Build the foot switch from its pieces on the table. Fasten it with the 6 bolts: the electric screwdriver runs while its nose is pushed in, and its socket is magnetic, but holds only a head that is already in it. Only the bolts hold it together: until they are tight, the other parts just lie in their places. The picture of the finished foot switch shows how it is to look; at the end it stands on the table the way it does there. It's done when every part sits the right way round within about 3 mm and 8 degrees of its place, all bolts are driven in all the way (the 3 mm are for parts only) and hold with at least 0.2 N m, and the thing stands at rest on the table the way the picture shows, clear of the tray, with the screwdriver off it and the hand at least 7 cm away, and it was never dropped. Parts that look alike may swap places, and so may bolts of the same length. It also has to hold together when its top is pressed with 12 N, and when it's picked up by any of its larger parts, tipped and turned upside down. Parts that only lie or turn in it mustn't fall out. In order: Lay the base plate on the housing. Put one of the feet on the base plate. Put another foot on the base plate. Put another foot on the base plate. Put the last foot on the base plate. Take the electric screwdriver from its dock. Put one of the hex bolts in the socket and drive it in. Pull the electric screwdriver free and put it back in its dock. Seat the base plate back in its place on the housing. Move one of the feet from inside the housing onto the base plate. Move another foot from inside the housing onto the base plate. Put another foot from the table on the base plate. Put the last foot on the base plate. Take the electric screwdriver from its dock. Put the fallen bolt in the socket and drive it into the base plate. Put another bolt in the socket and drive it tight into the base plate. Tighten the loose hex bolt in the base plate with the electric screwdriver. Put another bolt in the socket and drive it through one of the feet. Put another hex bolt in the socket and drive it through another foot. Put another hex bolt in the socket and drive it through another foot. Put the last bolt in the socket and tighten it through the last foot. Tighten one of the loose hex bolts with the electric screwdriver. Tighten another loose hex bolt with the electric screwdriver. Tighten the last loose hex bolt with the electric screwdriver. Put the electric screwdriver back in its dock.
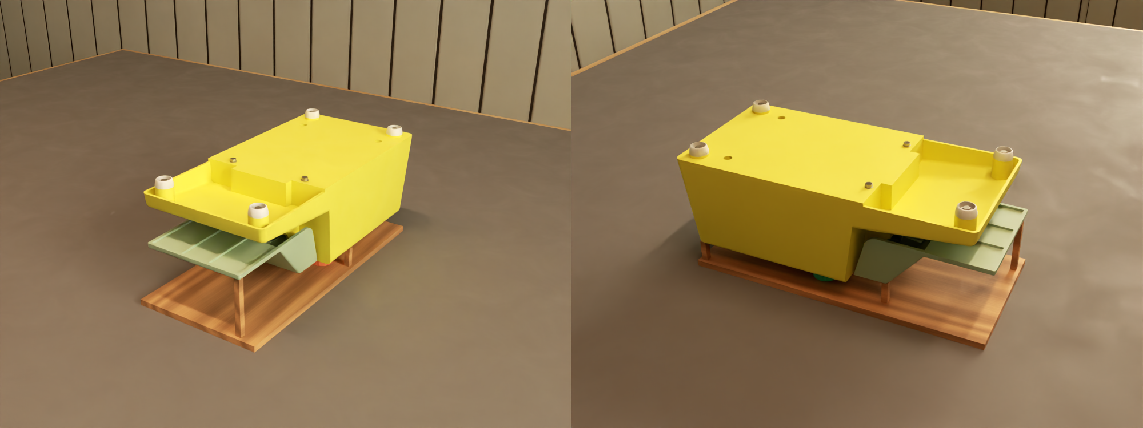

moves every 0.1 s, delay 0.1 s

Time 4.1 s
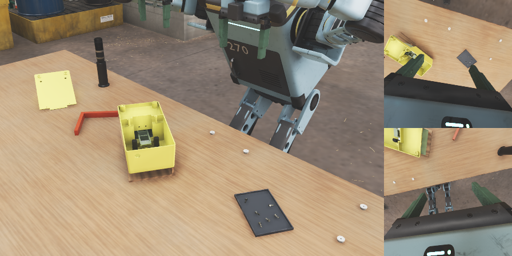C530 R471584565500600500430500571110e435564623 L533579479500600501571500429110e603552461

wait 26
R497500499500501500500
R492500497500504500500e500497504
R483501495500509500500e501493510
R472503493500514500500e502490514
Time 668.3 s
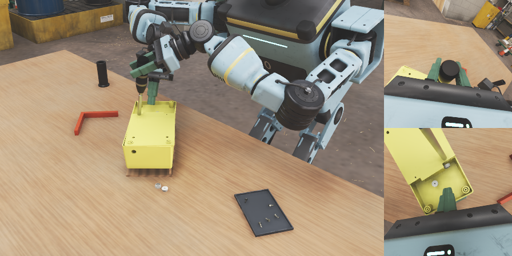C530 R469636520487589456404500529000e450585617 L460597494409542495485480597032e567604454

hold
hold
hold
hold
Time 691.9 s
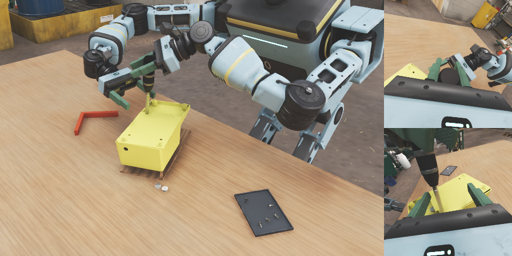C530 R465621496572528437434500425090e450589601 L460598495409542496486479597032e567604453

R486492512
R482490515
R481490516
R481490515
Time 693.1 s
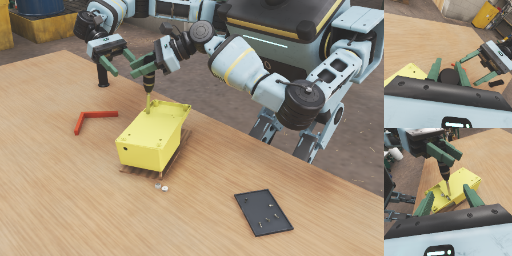C530 R456604514563547438430502429063e451576618 L460598494409542495485478596033e567603453

R536519503514506513460e506479508
R531531503514506512465
R525539502513505512500e501493495
R519543502512505511500
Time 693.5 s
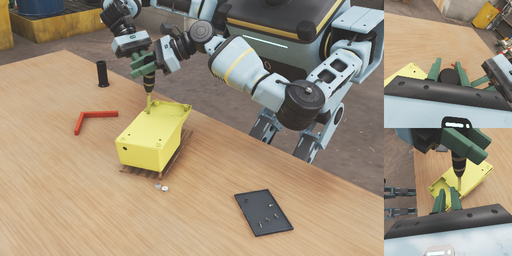C530 R471610516547570446423502436006e454568622 L460598494409542495485478596033e567604453

R513540502510505509500
R509534501507504507500e497500489
R505525501504502505500
R501516500502501502500
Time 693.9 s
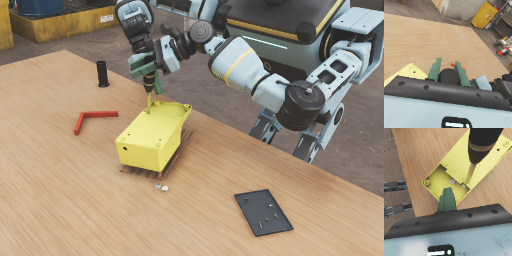C530 R477627517533582454419500442000e453567617 L460597494409542496486478597033e567604453

R500509500
R500502500501500500500
hold
R499500499
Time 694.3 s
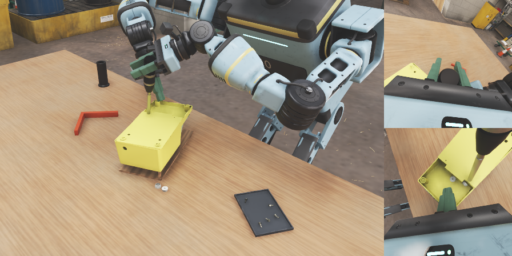C530 R478631517531584456418500442000e453568616 L460597494409542495485478596033e567603453

hold
hold
hold
hold
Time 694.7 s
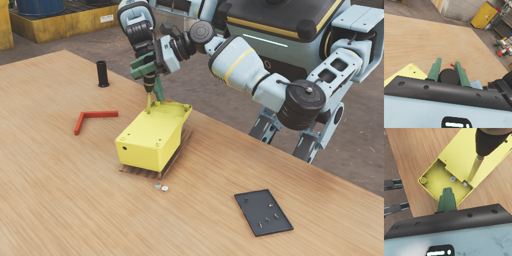C530 R478631517531584456418500442000e453567616 L460597495409541496486478597033e567604453

hold
hold
hold
hold
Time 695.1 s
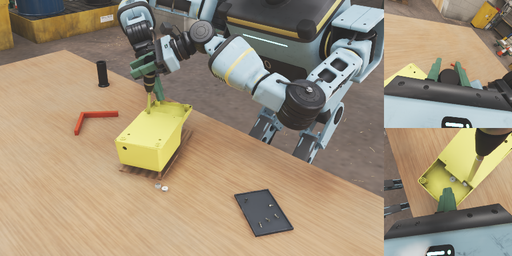C530 R478631517531584456418500442000e453567616 L460597495409541496486478597032e567603453

hold
hold
hold
hold
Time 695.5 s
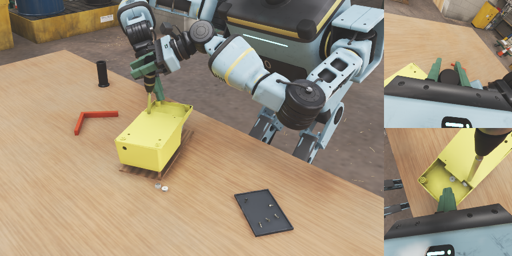C530 R478631517531584456418500442000e453567616 L460598494409542495485478596032e567603453

hold
hold
hold
hold
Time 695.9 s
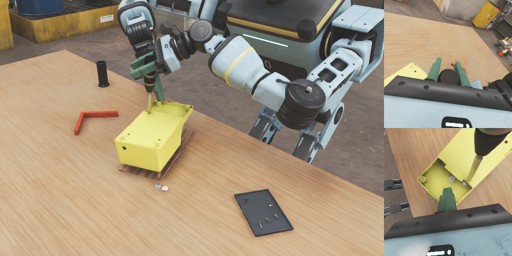C530 R478631517531584456418500442000e453567616 L460597494409542495485478596033e567603453

hold
hold
hold
hold
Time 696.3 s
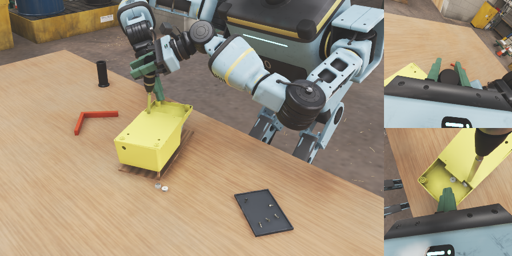C530 R478631517531584456418500442000e453567616 L460597494409541496486477596033e567604453

hold
hold
hold
hold
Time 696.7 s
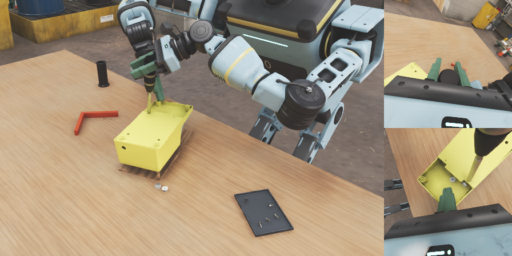C530 R478631517531584456418500442000e453567616 L460598494409542495485478596033e567603453

hold
hold
hold
hold
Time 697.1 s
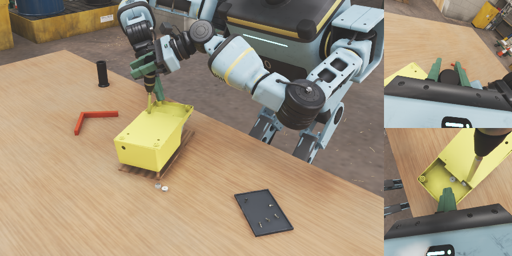C530 R478631517531584456418500442000e453567616 L460598494409542495485478596032e567603453

hold
hold
hold
L500503499
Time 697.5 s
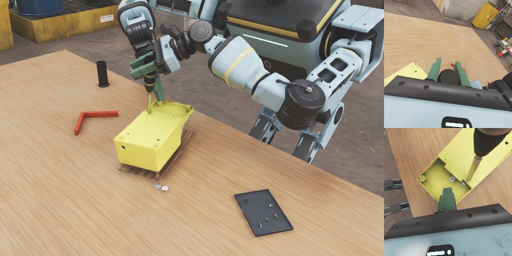C530 R478631517531584456418500442000e453567616 L460597494409542495485478596033e567603453

L500502499
hold
hold
hold
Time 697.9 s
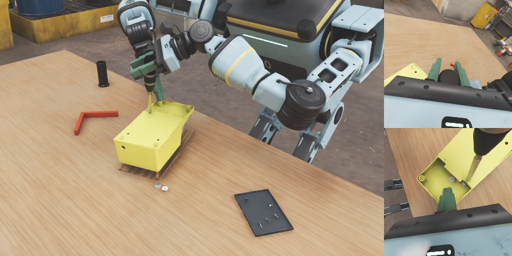C530 R478631517531584456418500442000e453567616 L460597495409541496486478596033e567603453

hold
hold
hold
hold
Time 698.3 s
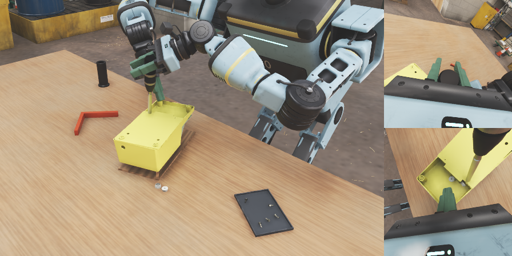C530 R478631517531584456418500442000e453567616 L460597495409541496486478596032e567603453

hold
hold
hold
hold
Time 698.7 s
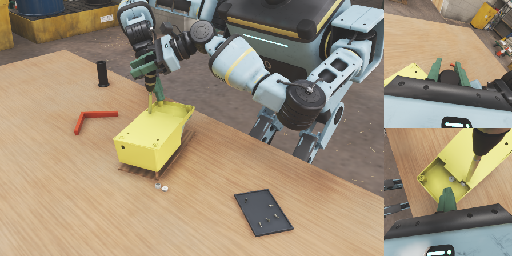C530 R478631517531584456418500442000e453567616 L460597495409541496486477596033e567603453

hold
hold
hold
hold
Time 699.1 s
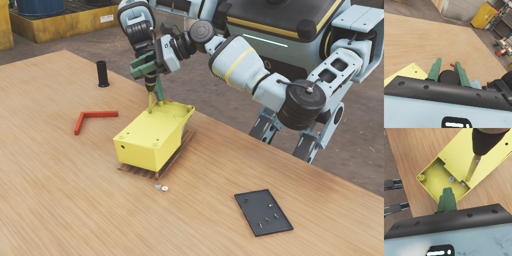C530 R478631517531584456418500442000e453567616 L460597495409541496486477596032e567603453

hold
hold
hold
L499504498
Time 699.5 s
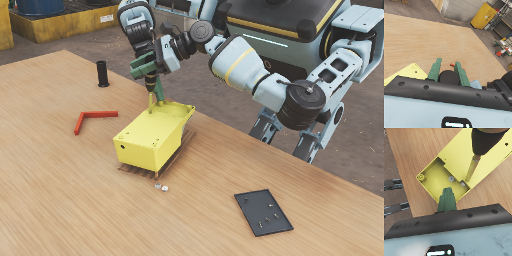C530 R478631517531584456418500442000e453567616 L460597495409541496486477596032e567604453

hold
hold
hold
hold
